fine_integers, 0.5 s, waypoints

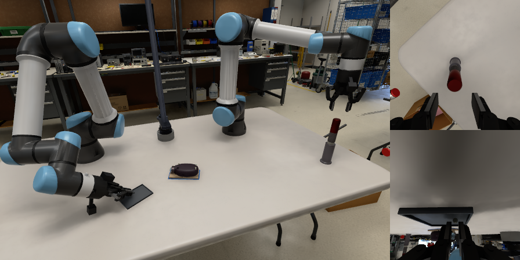R 452 -235 31, -33 70 -64, -90 -43 0, 10. L 516 666 276, 1 1 -100, -63 -78 -1, 48. Camera 1144 -149 581, -87 25 -43, 30 95 -4
45244,-23469,3069,-21077,13286,9904,1012,51612,66566,27560,-29566,10402,-68,4826

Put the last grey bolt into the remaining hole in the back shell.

45262,-23450,2657,-21080,13298,9883,11,51613,66566,27562,-29564,10407,-64,4826
